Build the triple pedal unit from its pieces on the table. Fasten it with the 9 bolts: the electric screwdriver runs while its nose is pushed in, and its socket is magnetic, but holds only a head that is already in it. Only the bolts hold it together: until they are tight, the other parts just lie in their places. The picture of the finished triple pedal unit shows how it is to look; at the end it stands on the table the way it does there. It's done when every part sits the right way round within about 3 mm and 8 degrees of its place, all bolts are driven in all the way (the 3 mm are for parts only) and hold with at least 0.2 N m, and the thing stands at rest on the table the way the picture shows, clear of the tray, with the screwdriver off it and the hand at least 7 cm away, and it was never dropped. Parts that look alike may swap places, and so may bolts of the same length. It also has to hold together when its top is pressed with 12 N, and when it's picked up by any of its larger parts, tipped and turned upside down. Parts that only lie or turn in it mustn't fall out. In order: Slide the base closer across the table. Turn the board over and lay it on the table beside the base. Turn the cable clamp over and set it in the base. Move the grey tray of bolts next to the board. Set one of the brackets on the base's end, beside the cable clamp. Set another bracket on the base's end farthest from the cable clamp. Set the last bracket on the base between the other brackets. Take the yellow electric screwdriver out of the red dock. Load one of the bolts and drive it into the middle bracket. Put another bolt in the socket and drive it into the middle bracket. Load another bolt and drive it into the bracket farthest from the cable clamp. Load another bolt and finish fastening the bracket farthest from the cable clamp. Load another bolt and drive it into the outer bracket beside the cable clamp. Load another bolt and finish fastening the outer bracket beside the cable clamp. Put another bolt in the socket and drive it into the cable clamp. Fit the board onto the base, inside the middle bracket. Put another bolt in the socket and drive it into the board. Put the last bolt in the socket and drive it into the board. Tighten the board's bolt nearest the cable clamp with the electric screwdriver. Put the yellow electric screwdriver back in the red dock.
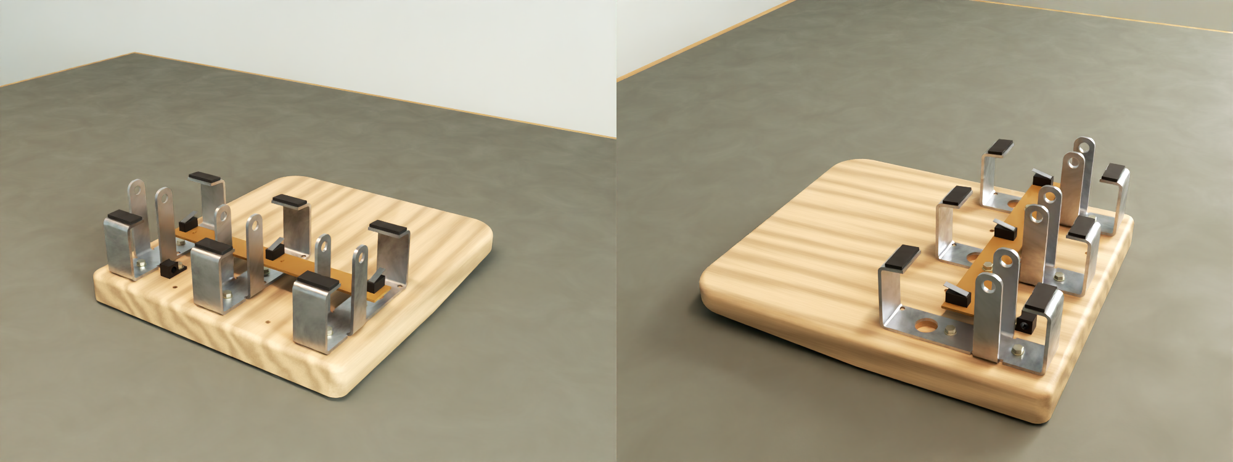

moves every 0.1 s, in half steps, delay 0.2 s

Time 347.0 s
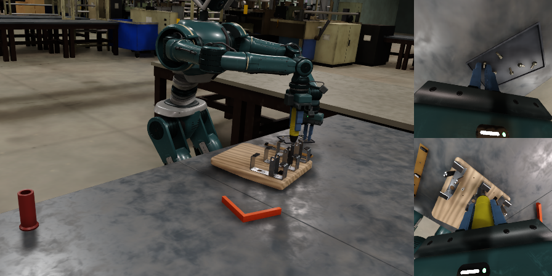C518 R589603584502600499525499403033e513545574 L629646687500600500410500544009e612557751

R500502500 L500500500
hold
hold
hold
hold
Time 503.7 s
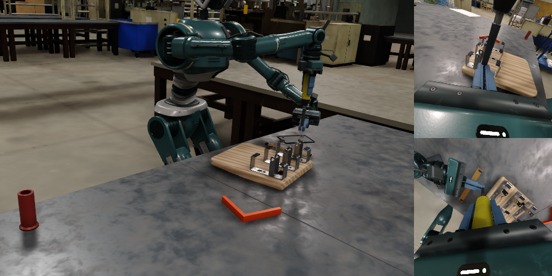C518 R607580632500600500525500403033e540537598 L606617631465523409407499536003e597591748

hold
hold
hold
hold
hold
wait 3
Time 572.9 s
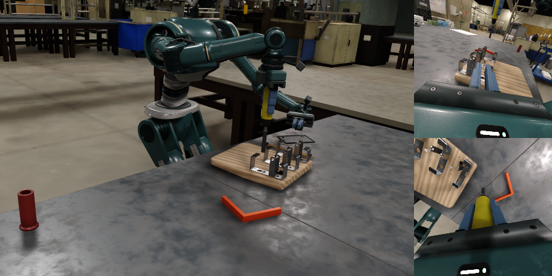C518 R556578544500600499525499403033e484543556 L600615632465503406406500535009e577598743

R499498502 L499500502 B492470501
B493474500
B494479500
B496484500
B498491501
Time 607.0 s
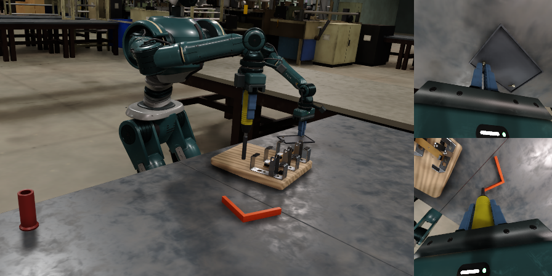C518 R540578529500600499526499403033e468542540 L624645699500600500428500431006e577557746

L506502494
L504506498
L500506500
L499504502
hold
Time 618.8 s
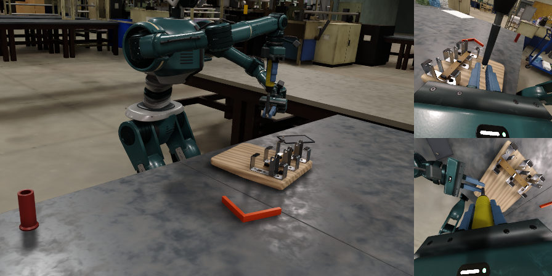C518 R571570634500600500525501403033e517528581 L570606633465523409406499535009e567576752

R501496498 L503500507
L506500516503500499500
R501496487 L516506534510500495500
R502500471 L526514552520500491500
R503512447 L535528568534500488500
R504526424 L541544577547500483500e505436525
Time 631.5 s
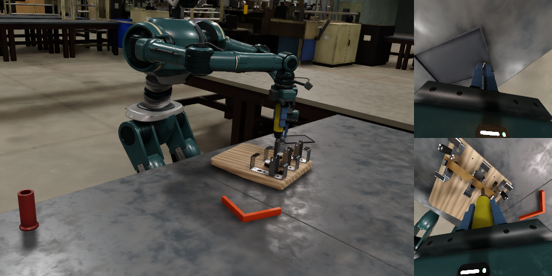C518 R575599583500600500525500403033e503544559 L602646691500600500404500527006e573560753

hold
L499500502500500500494
hold
hold
hold
hold
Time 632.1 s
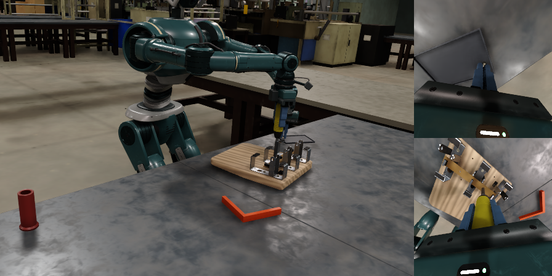C518 R575599583500600500525500403033e503544559 L602647690500600500404500527003e573561752

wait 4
R500498500
R500500500
R500502500
R498502499
R498502499
R500502500
R500502500
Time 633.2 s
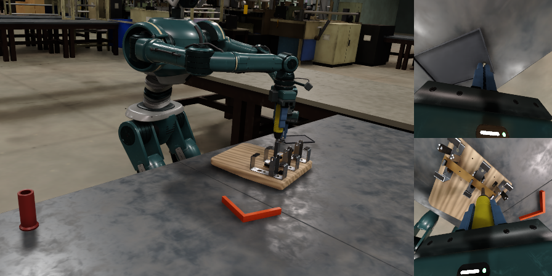C518 R575600583500600500525500403033e503544559 L601647690500600500404500527003e573561752

hold
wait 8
R500504500
R500508500
R500510500
R500510500
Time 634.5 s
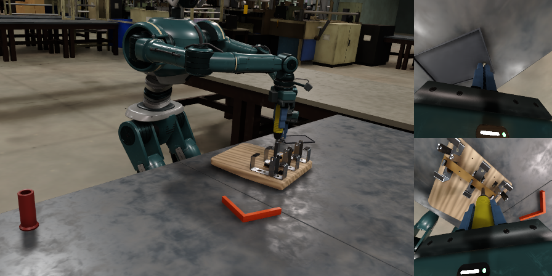C518 R575600583500600500525500403033e503545559 L601647690500600500404500527003e573561752

hold
hold
hold
hold
hold
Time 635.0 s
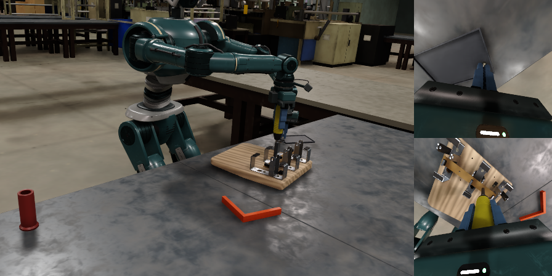C518 R575601583500600500525500403033e503545559 L601647690500600500404500527003e573561752

hold
hold
hold
R500498500
R500492500
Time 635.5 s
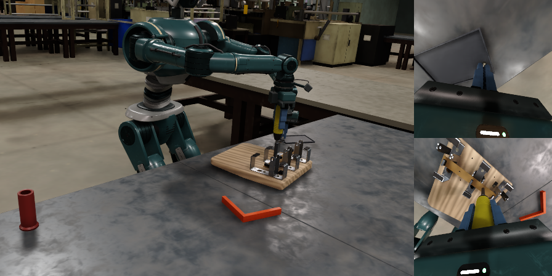C518 R575601583500600500525500403033e503545559 L601647690500600500404500527003e573561752

R500484500
R498474499
R500468500
R502474501 L500500500
R502480501
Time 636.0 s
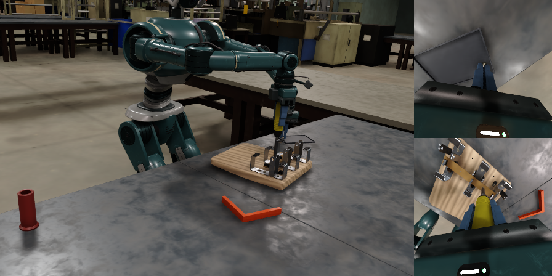C518 R574598583500600500525500403033e502544559 L602647690500600500404500527003e573561752

R500486500
R500490500
hold
R500498500
hold
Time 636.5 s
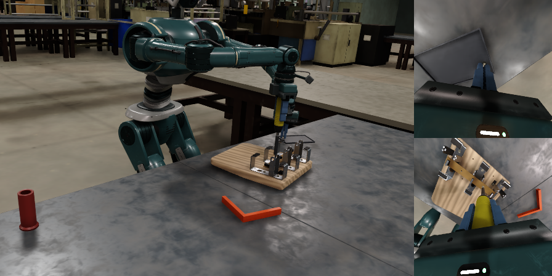C518 R575594583500600500525500403033e503542559 L602647690500600500404500527003e573561752

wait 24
L500498500
R499492502 L500494500
R500484507 L497488498497500501500
R500470522 L494474491493500503500
R500460540499498502500 L488460478485502505500
R498450563 L477452454472502510500
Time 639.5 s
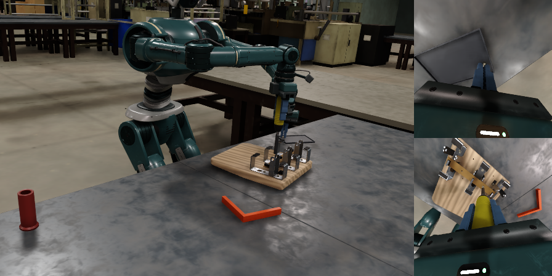C518 R575593583500600500525500403033e503541559 L601646690500600500404500527003e573560753

R494446579 L464450431460502514500
R491448587 L454448416450502518500
R492450590 L450446411444504521500
R491448592 L450444408441504521500
R492448590 L451442406441502521500
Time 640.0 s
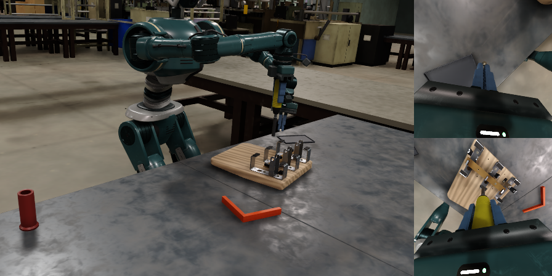C518 R574580601499600500526500403033e508535565 L594633676490595472404498529003e571558757

R493448588 L451440406441502521500
R493454584 L448440407439504520500e497524493
R494466572 L449440410440502519500
R495480556 L453442415443500518500
R497494534 L457450427449500517500
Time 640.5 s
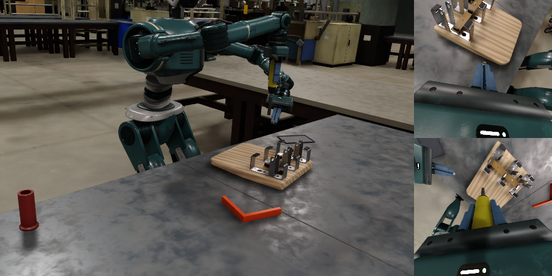C518 R571567625499600500526500403033e515527577 L581618652472563428406497534003e569562758

R499502516 L466460442458500513500
R500504507 L479474463473500509500
L489486481485500505500
R500500500 L495494492
L497500498
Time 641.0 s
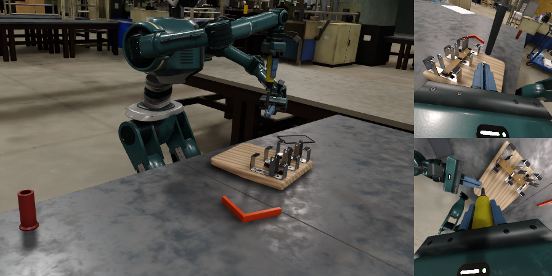C518 R571566633499600500526500403033e517526582 L571606634466525409406499535003e567575753

hold
hold
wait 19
R501500503
R502502504
R502506504
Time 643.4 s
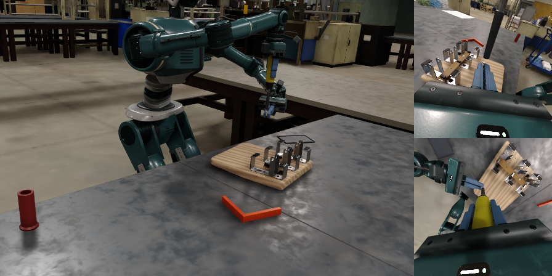C518 R571566633499600500526500403033e517526582 L570606633466523409406499535003e567576753

R502506504
R501506503
R502506501
R501504498
R501502498
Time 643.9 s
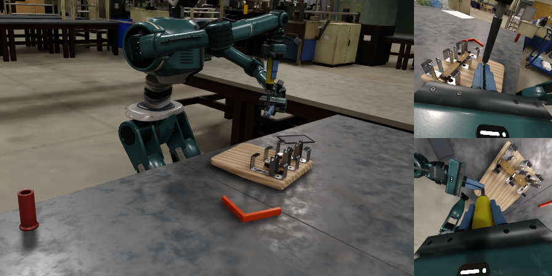C518 R571567634499600500526500403033e518527583 L570606633466523409406499535003e567576753

R500502500
R500500504 L500498500
R498500503
R496500500
R496502495
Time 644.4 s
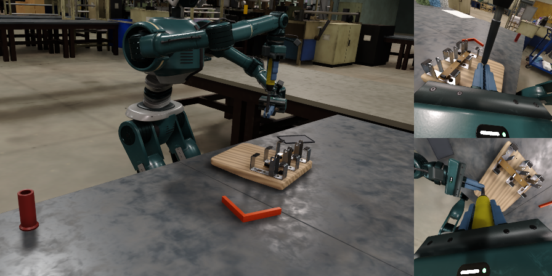C518 R572569635499600500526500403033e518527583 L570606633466523409406499535003e567576753

R499502494
R501504498
R501508503
R501510506
R501510506
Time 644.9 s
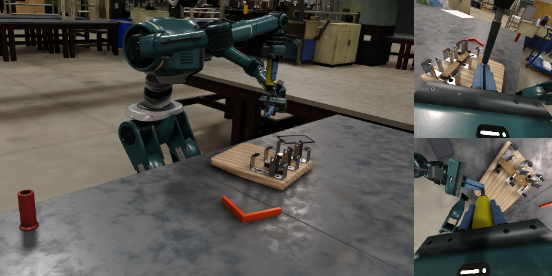C518 R571569634499600501526501403033e517527582 L570606633466523409406499535003e567576752

R501508506
hold
R500498500
R498494499
R498494499
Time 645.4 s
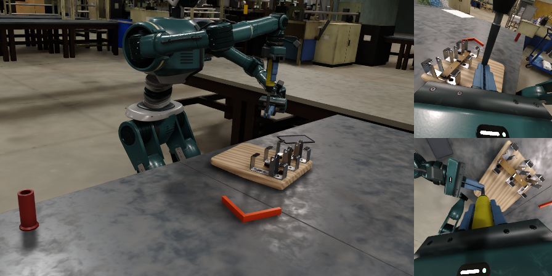C518 R571570635499600499526499403033e518527583 L570606634466523409406499535002e567576753

hold
hold
hold
hold
hold
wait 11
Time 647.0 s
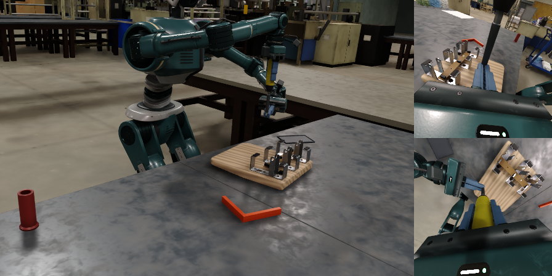C518 R571569634499600500526500403033e518527582 L570605633466523409406499535002e567576753

hold
L500500500500500500515
L500500500500500500508
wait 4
R501498498 L502500504
R502498497 L506498513
R507500490 L510496525
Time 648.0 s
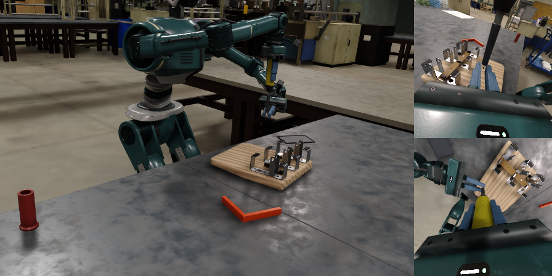C518 R571569635499600500526500403033e518527582 L570605633466523409406499535010e567576753

R514504478 L514492538
R523516460 L516492541
R532532442 L516490539
R539546428 L510492528500502500500
R544552421 L505496515
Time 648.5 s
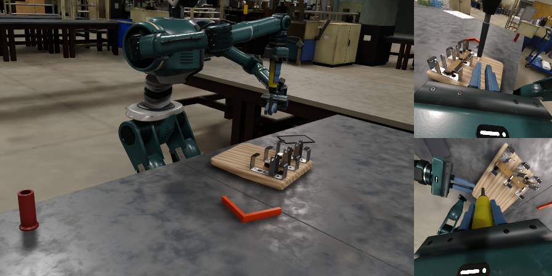C518 R574571630499600500526500403033e517528581 L573604641466523409406499535010e564573758

R544554421 L503500507
R542556427
R534554441
R522548462
R513536480
